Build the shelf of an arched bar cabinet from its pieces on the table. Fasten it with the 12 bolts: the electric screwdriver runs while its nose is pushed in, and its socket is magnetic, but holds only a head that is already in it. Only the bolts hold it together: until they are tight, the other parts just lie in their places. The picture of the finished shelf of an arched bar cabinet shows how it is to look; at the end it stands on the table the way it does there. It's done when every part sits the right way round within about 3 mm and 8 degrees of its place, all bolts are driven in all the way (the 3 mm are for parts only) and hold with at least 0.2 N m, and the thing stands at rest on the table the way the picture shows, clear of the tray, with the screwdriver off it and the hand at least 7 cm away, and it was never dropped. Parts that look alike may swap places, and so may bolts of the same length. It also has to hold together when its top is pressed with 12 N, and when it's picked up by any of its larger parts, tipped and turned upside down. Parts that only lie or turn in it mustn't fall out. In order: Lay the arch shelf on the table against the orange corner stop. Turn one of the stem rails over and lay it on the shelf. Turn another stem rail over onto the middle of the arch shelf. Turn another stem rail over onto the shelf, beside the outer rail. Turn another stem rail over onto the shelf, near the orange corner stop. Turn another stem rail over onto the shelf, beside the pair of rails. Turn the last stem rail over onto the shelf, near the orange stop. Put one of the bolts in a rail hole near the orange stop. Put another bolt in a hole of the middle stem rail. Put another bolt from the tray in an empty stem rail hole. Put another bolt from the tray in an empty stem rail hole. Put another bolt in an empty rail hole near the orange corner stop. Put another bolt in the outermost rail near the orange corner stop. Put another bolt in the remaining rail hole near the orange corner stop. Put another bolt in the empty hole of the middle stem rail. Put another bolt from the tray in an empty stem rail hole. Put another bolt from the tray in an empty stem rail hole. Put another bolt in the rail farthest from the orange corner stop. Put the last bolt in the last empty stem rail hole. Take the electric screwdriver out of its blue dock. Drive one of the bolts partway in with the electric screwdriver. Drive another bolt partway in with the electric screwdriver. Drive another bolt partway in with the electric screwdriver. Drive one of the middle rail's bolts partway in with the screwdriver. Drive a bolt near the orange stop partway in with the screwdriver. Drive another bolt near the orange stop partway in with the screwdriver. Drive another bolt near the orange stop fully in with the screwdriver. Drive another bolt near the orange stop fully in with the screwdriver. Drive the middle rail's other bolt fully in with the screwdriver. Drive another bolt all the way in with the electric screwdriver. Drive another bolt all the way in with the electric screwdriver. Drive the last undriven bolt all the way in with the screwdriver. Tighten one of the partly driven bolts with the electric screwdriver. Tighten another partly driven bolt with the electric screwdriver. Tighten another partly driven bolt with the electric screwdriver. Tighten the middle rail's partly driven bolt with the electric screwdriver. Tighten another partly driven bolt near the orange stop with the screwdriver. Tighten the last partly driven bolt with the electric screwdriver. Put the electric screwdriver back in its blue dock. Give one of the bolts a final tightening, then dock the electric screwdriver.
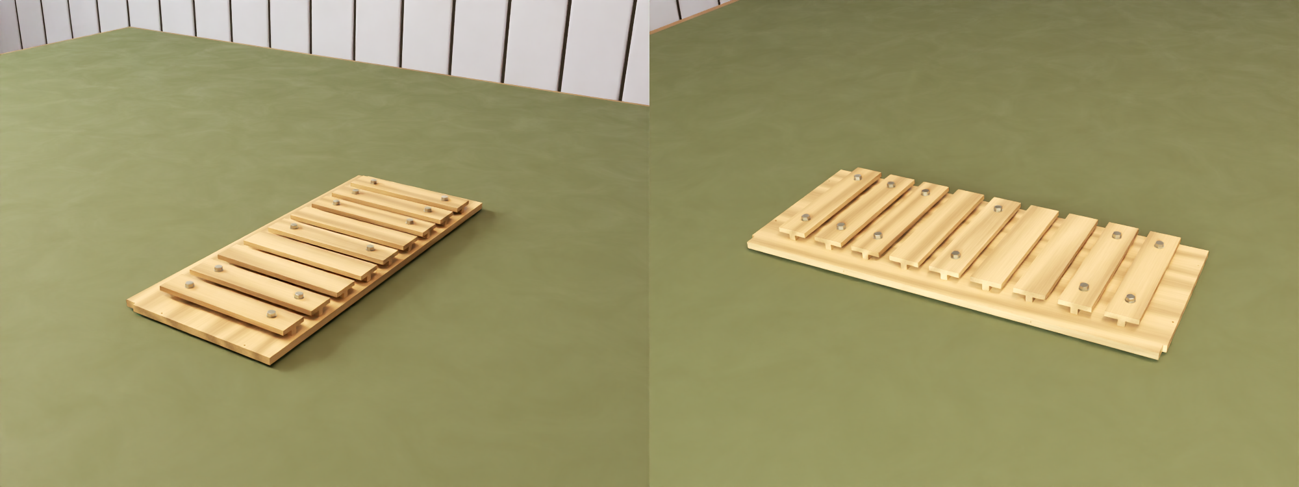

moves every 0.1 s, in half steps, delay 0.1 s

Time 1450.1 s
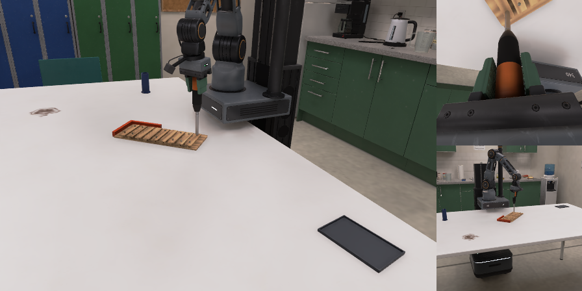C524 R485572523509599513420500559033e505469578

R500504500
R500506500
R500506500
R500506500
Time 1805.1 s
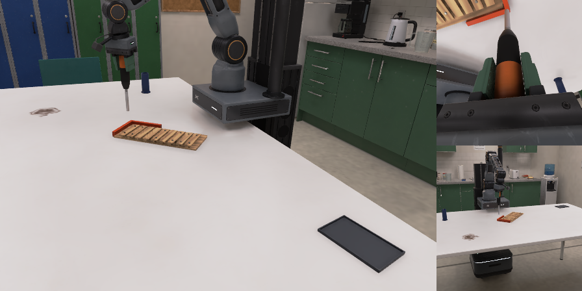C524 R417561556506599513408500539033e483474583

R493484600500510500500
R493484600500510500500
R493486600502510499500
R493486600502508499500
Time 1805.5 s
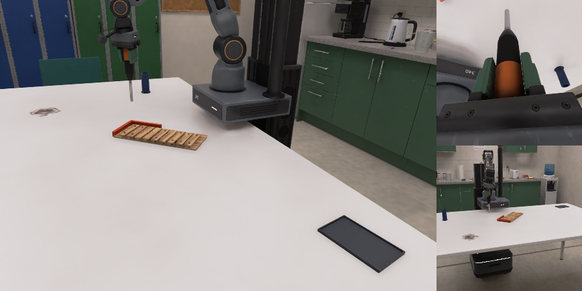C524 R416558578507599513411501546033e486471590

R493484600502508499500
R493482600501510502500
R493482599501510502500
R493482599502510499500
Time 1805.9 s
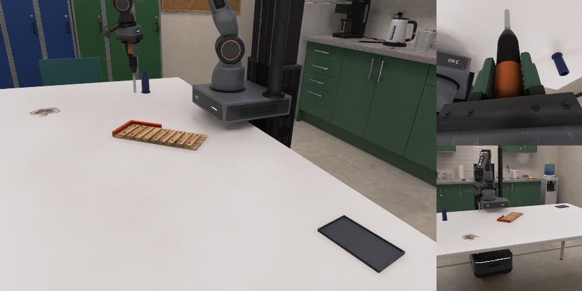C524 R414555600508599512415500552033e488471596

R491484601502510499500
R491484601502510499500
R493482600500510500500
R493482600500510500500
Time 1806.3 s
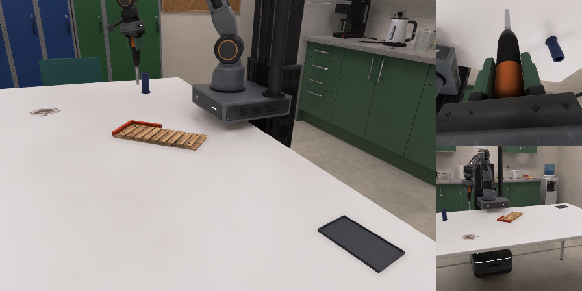C524 R413552622509599512419500559033e485472601

R492484603502510499500
R489484602502510499500
R491484601501510502500
R491486601501510502500
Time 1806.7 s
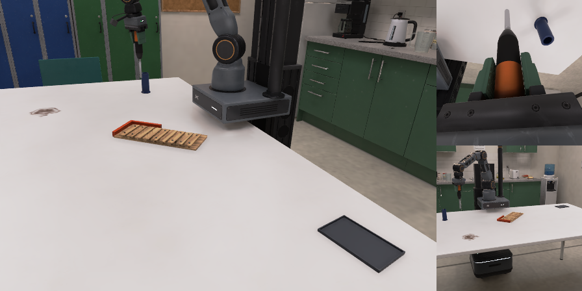C524 R411548644510599511424500565033e481475609

R491488601502510499500
R491490599502508499500
R494492590500508500500
R496494576500508500500
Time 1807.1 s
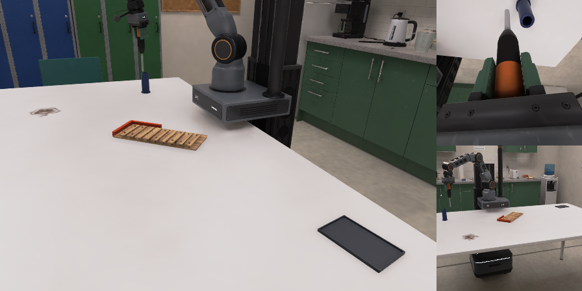C524 R409546665511599511428500570033e475480619

R496496554502506501500
R495498533
R498496515
hold
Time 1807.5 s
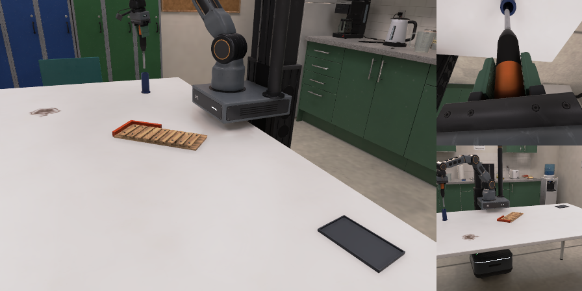C524 R409546676511599511431499572033e472484623

hold
hold
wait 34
R500500500
R500502500
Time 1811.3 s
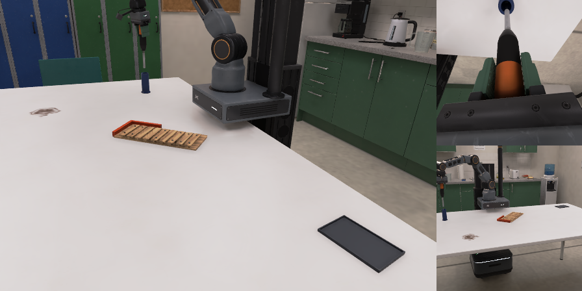C524 R408546676511599511431499572033e472484623

R502508499
R502518499
R500528500
R500538500
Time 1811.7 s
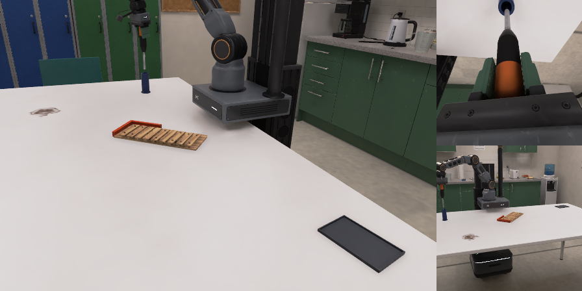C524 R409549676510599511431499572033e472484623

R502544499
R502550499
R502554499
R502556499
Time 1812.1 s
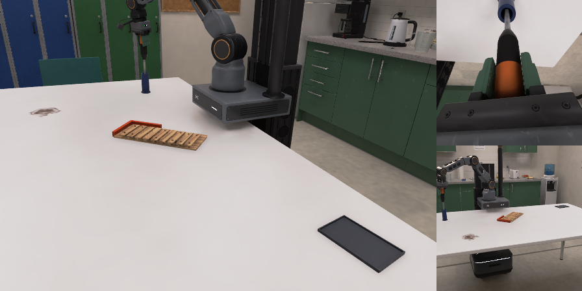C524 R409560676511599511431499572033e470486625

R500552500
R500546500
R500536500
R500522500
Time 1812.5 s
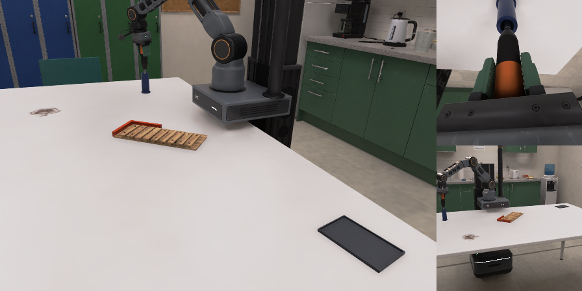C524 R409571676511599511431499572033e467489626

R500510500
R500502500
hold
hold
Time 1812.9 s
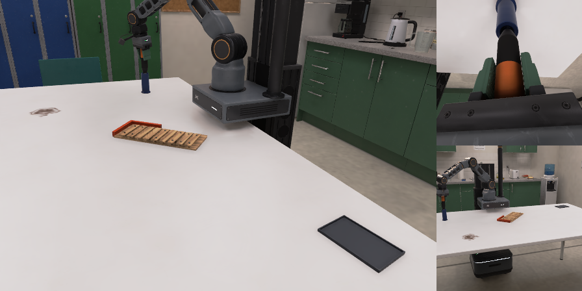C524 R409574676511599511431499572033e467489627

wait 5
R499500498
R499504498
R500506500
R500504500
R500504500
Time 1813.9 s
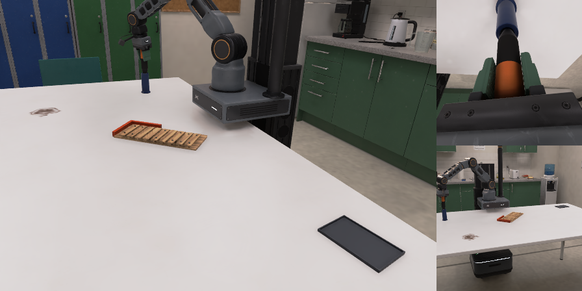C524 R409575676511599511431499572033e467490627

R500504500
R500504500
R500504500
R500506500
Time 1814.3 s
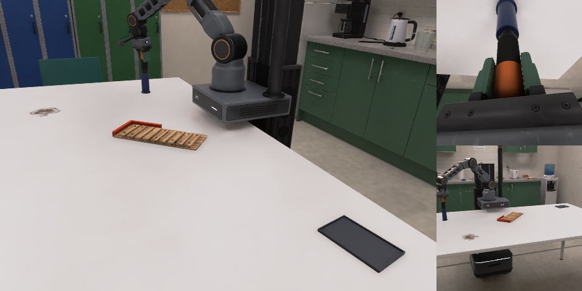C524 R409576676511599511431499572033e466490627

R500506500
R501508502500502500500
R500498500500500500500
hold
hold
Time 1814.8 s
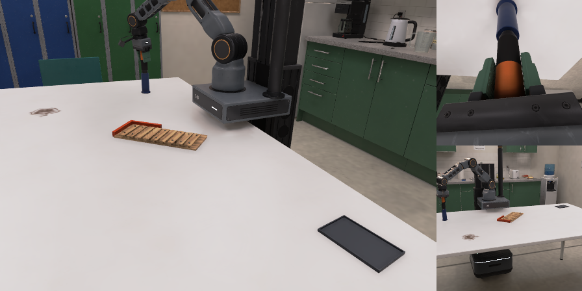C524 R408576676511599511431500572033e466490627

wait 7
R501500502500500500515
hold
hold
hold
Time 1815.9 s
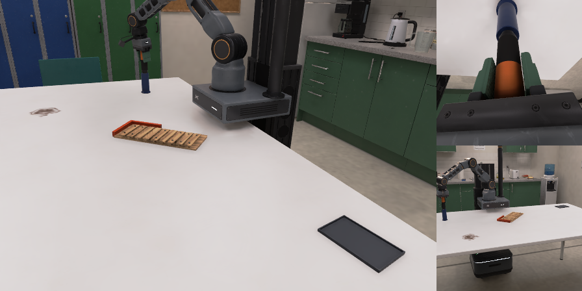C524 R409576676510599511431500572043e466490627

hold
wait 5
R500498500
R502492499
R502482499
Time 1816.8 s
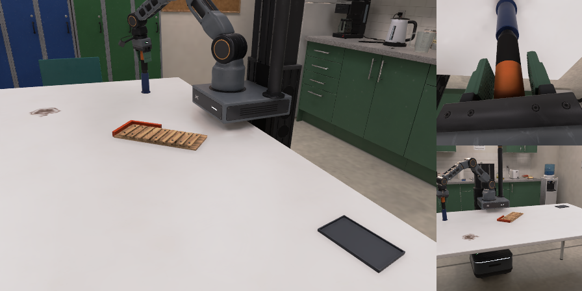C524 R409576676510599511431499572048e466490627

R500470500
R498458501
R500446500
R502444499
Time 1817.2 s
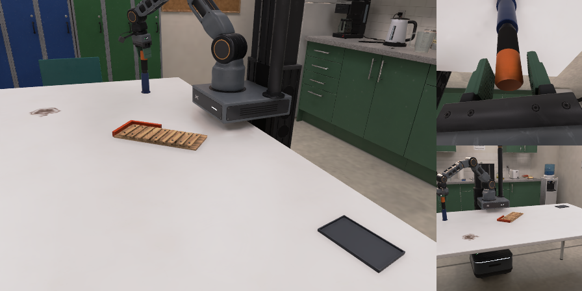C524 R409568676510599511431499572048e469487625

R500450500
R500462500
R500476500
R500486500
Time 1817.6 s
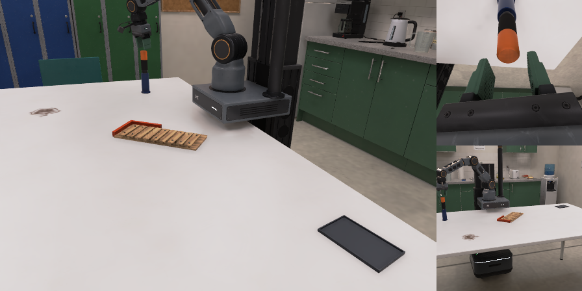C524 R409559676510599511431499572048e471485624

R500494500
R500498500
hold
hold
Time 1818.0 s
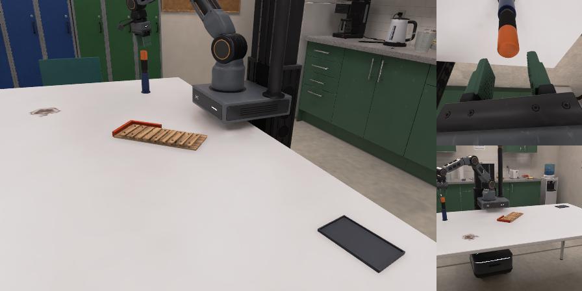C524 R409557676510599511431499572048e471485624

hold
hold
hold
hold
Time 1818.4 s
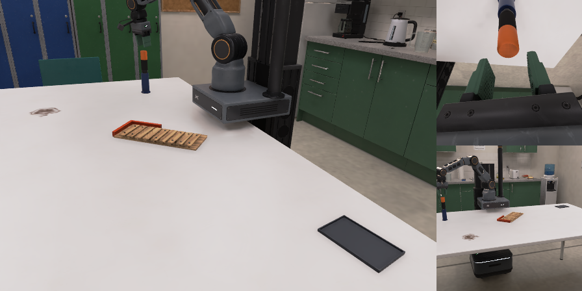C524 R409557676510599511431499572048e471485624

hold
hold
hold
hold
